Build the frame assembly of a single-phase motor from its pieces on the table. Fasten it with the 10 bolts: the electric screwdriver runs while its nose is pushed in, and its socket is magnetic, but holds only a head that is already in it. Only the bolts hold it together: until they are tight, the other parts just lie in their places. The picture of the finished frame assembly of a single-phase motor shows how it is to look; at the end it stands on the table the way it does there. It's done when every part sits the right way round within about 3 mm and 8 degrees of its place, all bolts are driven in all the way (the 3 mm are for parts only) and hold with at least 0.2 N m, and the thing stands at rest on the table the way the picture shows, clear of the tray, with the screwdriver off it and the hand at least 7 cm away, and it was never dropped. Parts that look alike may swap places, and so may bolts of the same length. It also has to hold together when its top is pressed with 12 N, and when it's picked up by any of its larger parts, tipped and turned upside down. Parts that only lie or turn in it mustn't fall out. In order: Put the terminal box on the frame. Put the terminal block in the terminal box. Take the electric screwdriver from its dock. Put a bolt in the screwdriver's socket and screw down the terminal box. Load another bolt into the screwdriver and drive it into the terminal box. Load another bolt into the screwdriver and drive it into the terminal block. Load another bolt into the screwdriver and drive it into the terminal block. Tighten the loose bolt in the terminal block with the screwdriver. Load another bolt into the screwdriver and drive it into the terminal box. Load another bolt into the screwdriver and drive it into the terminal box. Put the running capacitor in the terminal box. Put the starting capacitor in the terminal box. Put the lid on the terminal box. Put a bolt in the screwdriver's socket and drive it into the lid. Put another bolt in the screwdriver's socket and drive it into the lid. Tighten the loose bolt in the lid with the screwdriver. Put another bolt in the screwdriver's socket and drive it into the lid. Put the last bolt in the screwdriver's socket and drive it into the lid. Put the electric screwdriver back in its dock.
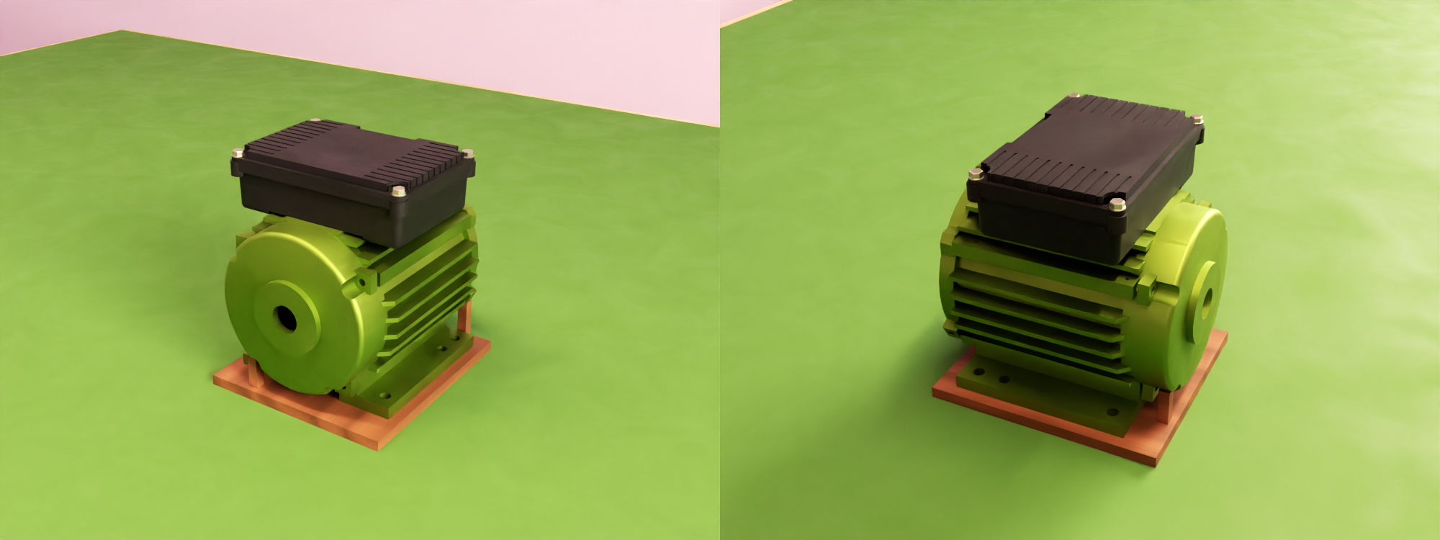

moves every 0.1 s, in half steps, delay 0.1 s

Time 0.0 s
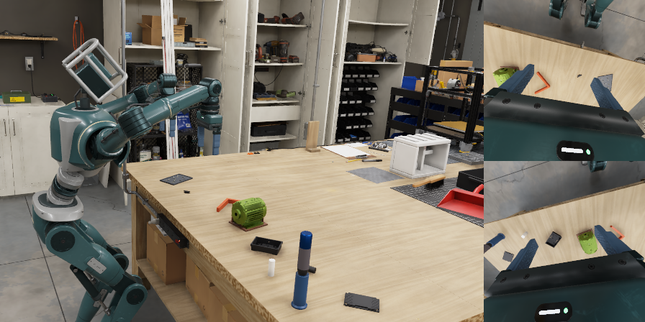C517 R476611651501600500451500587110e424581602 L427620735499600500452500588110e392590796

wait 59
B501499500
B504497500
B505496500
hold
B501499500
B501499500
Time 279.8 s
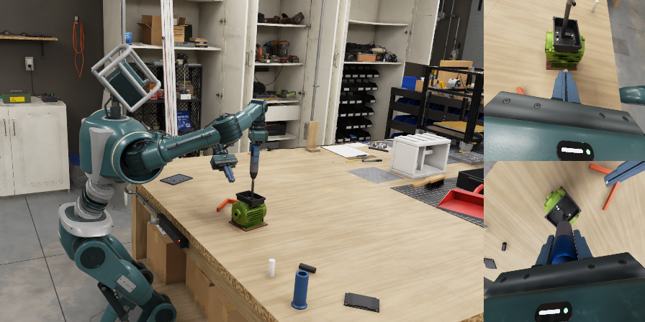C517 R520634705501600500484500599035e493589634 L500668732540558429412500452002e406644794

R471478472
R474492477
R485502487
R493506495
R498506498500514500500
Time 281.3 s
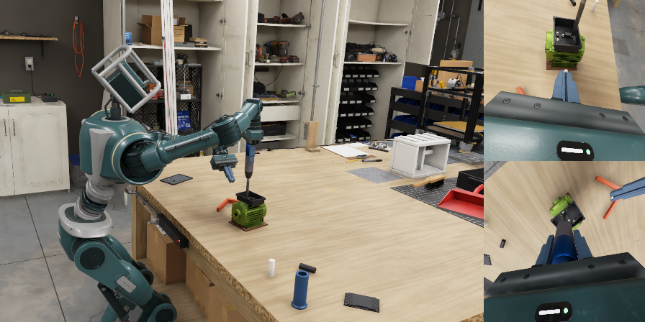C517 R515633700501600500454500589035e493590629 L500668732540558429412500452002e406643795

R500502500500498500500
R500502498500578500500e494488499
R500498498500612498500
R500498498498618500500
R502498500498618500500
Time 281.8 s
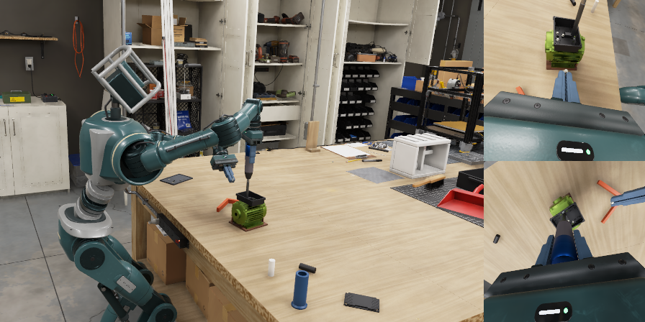C517 R515634700501600500486500599035e492589628 L500668732540558429412501452002e406643795

R500498500500604500500e494482501
R500498500500560500500
hold
R500498500
hold
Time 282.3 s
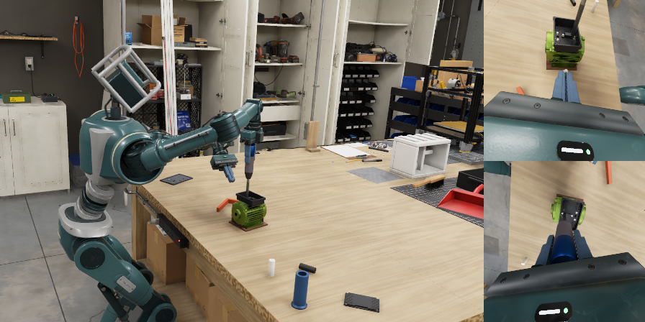C517 R515634700500600499544500590035e491586628 L500668732540558429412500452002e406643795

hold
hold
hold
hold
hold
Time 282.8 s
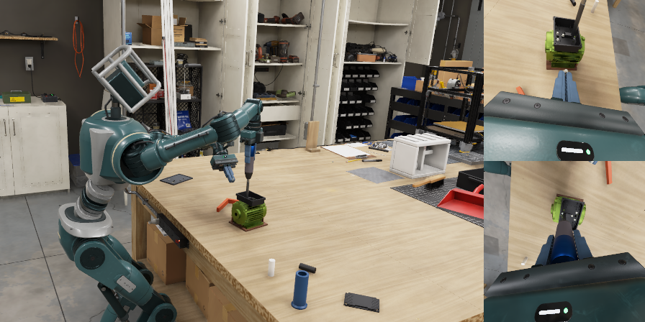C517 R515634700500600500544500590035e491587628 L500668732540558429412500452002e406643795

hold
hold
R500500500
R500502500
R500506500
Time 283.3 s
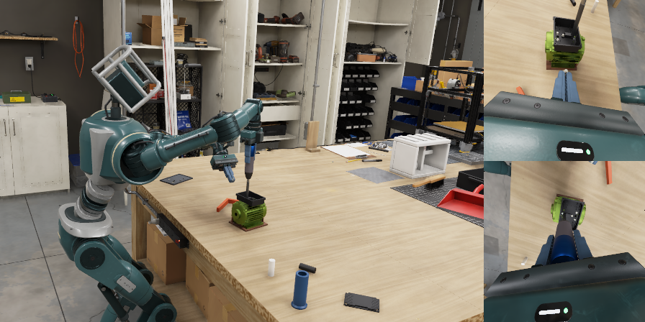C517 R515634700500600500544500590035e491587628 L500668732540558429412501452002e406643795

R498512500
R498514500
R500510500500500500500
hold
hold
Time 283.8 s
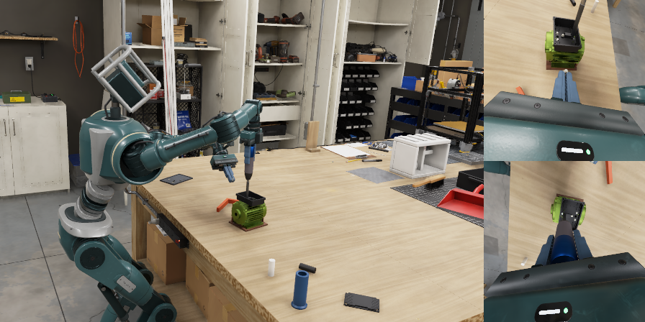C517 R515634700501600500544500590035e491587628 L500668732540558429412501452002e406643795

hold
R500508500
hold
hold
R500508500
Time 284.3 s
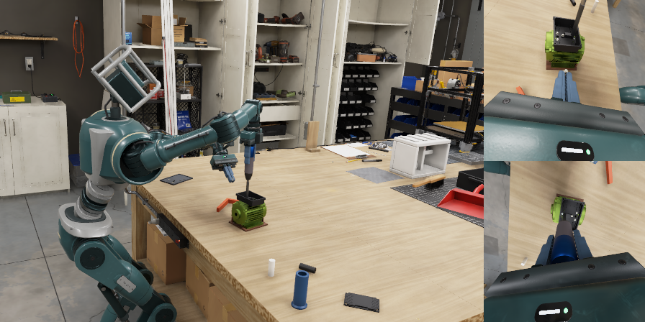C517 R515635700501600500544500590035e491587628 L500668732540558429412501452002e406643795

hold
hold
R500508500
hold
R500510500
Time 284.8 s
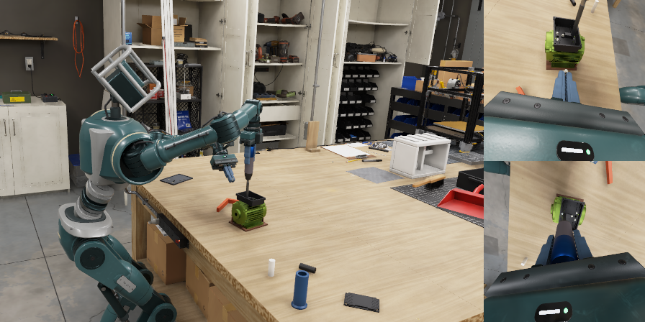C517 R515635700501600500544500590035e491587628 L500668732540558429412501452002e406643795

hold
hold
hold
hold
hold
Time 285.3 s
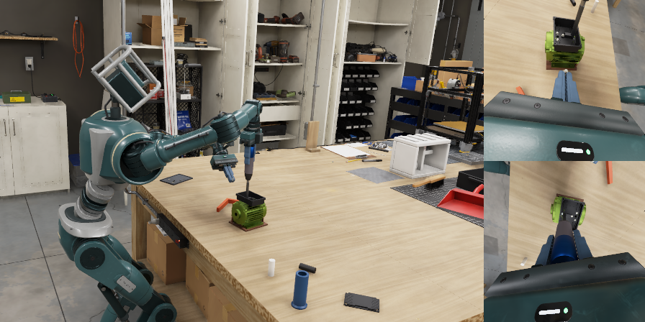C517 R515635700501600500543500590035e491587628 L500668732540558429412501452002e406643795

hold
hold
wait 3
R500502500
R500488502
R500466502
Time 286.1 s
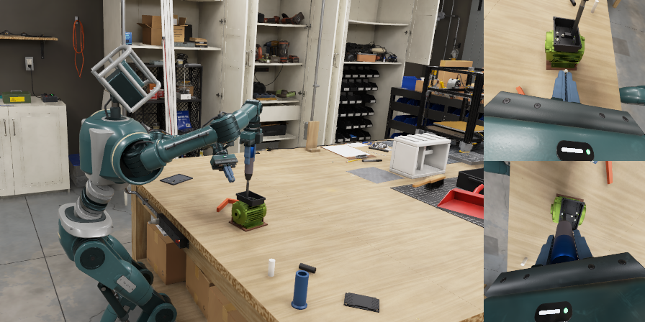C517 R515634700501600499544500590035e491587628 L500668732540558429412500452002e406643795

R500432500
R494414510500494500500
R481438541500478500500
R469468573500462500500e487480569
R459486589500454500500
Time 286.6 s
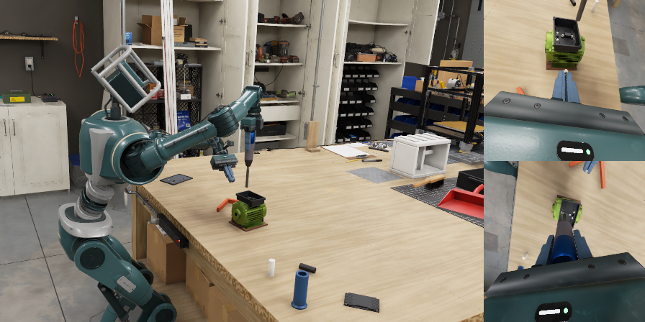C517 R512619708500600500530500596035e488581638 L500668732540558429412500452002e406643795

R454488595500450498500
R456490588500452498500
R464492576502460500500
R472494560502470500500
R482496539500480500500
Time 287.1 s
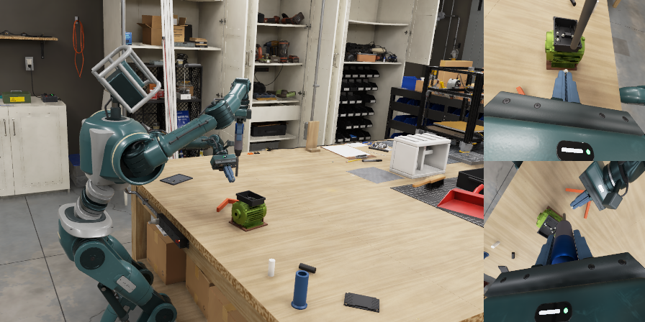C517 R502617729501600500493500600035e484581658 L500668732540558429412500452002e406643795

R491496523500488500500
R495496513500494500500
hold
R498498500500498500500
hold
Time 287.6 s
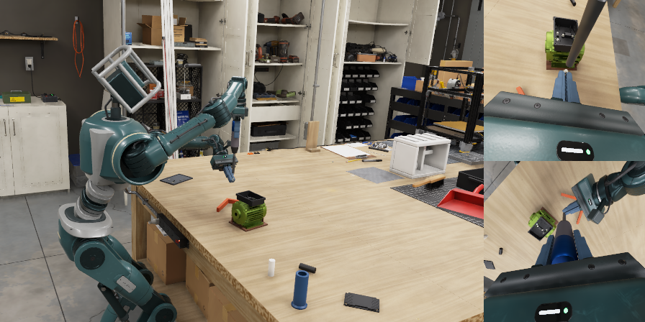C517 R499617734501600500485501599035e482581662 L500668732540558429412500452002e406643795

hold
R500498500
hold
hold
R500498500
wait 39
R500504500
R500514498
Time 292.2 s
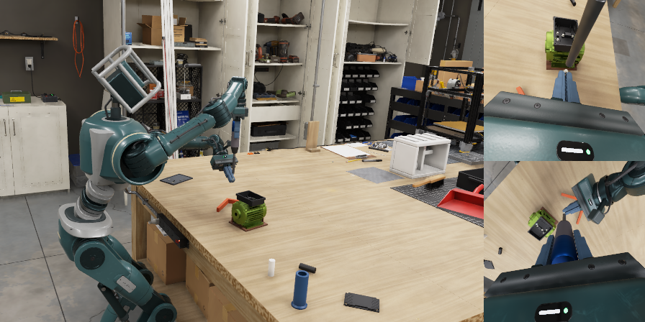C517 R500618733501600500484500599035e483582662 L500668732540558429412500452002e406643795

R499520496
R499518496
R500512500
R500508500 L500498500
R500504500500530500500
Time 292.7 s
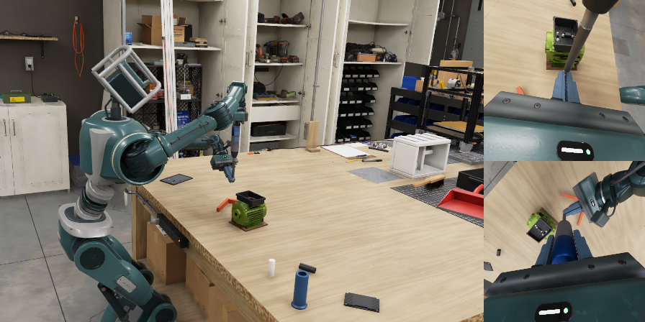C517 R500623733501600500486501599035e484583660 L500668732540558429412500452002e406643795

R500502500500578500500e495486495
R498502500500590500500
R498500498500568500500
R498500500500510500500
R500500500500440500500
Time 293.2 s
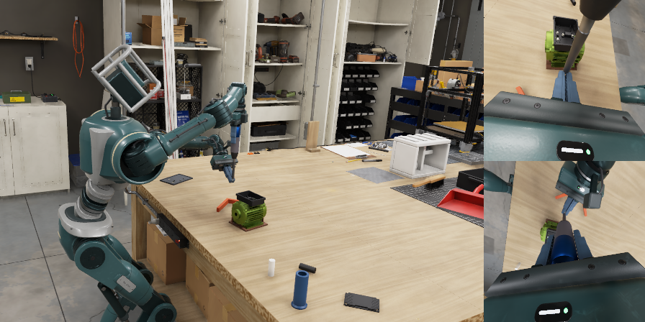C517 R500623733501600499534500594035e484581660 L500668732540558429412500452002e406643795

R500500500500396500500
R500500498500382502500e506514499
R500500498500382502500
R498498500500384500500
R500498500500442500500
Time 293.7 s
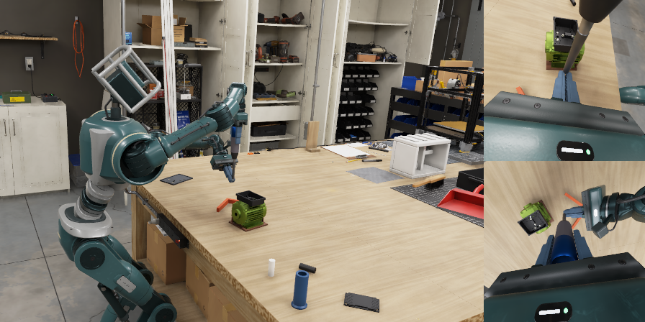C517 R499623733501600501437500578035e485585660 L500668732540558429412500452002e406643795

R500500498500536500500
R500500498500598500500e494486499
R500498500498616500500
R500498500498618500500
R500498500500618500500e491482498
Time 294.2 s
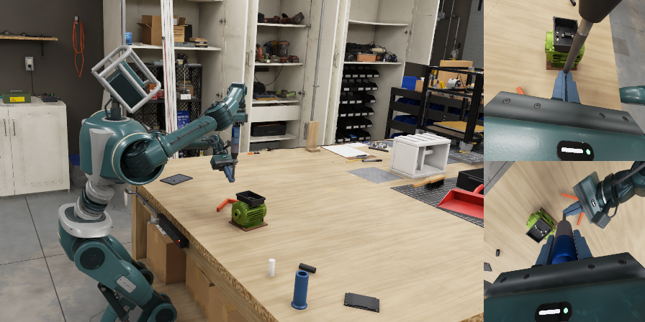C517 R500623733501600499505500600035e484583660 L500668732540558429412500452002e406643795

R500496498500588500500
R500496498500542500500
hold
hold
hold
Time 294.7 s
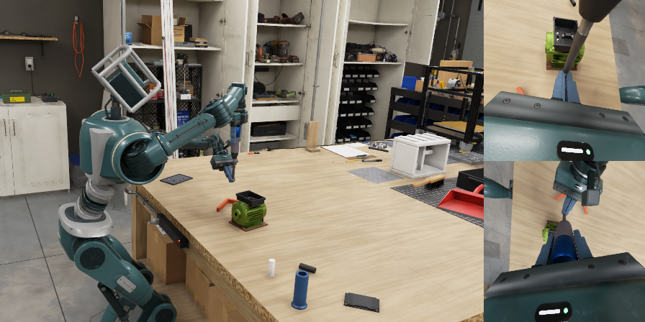C517 R500623733501600500544500590035e483581660 L500667732540558428412500452002e406643795

hold
hold
hold
hold
hold
hold
hold
hold
hold
R498496500
R498494500
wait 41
R498498500 L500504500500500500514
L500504500500500500508
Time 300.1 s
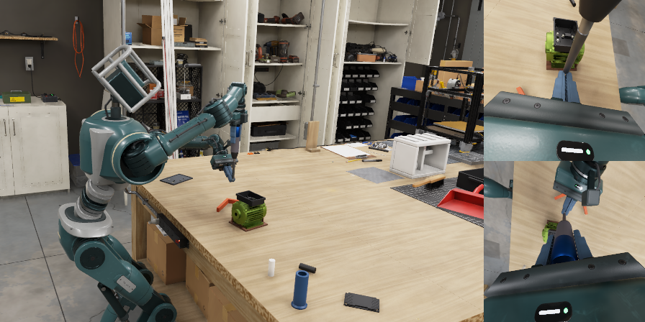C517 R500623733501600499544500590035e483581660 L500667732540557428412500452002e406643795

hold
R500498500 L500498498
hold
hold
L498498502
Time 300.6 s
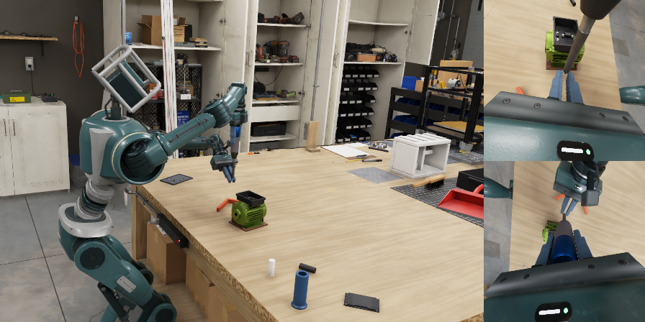C517 R500623733501600499544500590035e483581660 L500668732540557428412500452009e406643795

R501486496500498500500 L493500514
R506474488500494500500 L486502530500496500500
R518474461500482500500 L474508549505482503500
R534488431500468500500 L467514563508464506500
R544496412500458500500 L465516563510446510500
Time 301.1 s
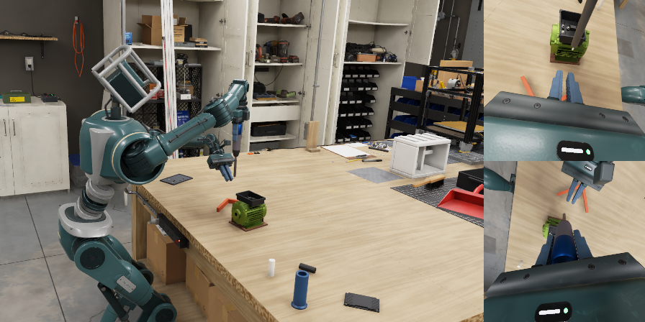C517 R504619725501600499531500595035e485580653 L495670742548560436420500440009e397642800

R543498408500456500500e520506417 L464514557511436512500
R540500407500454500500 L462512558511428512500e442478525
R540498407500454500500 L461512562510424516500
R532504423500462500500 L461512562506422517500
R524516443498472500500 L455512565504422518500
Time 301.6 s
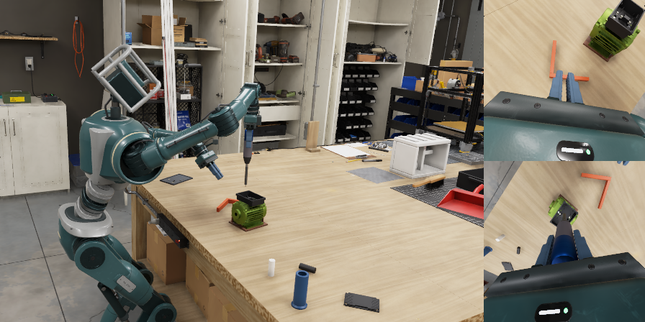C517 R515621700502600500489500599035e490583631 L484674760567573486480500402009e383637807

R513530468498484500500 L451514564501420520500
R504540489 L451516564499420521500
R500544500 L451516562496420519500
R500536502 L451512562494422520500
R502526500 L448512561492422518500
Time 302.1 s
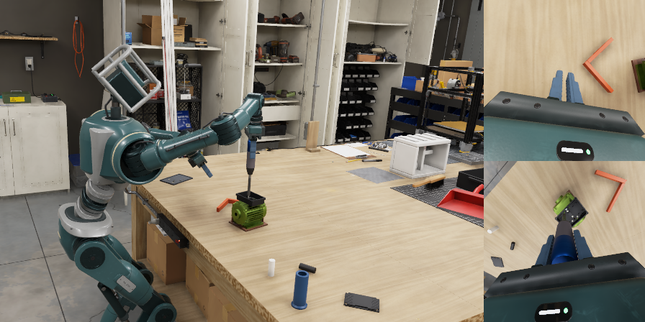C517 R516631697501600500484501599035e492589627 L471677778548584527550500413009e383638807

R500516500 L445512557489420517500
R500506500 L444514554487420515500e506500499
R500500500 L444514550485422514500
L444514550482422512500
L447514549481422508500
